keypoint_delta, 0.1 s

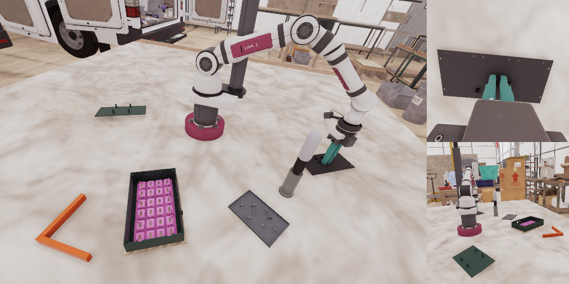R 478 472 539, 0 100 0, -96 0 -29, 7. Camera 1258, 6 62 78, 99 -10 0

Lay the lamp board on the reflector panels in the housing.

R501500500491501498505501502
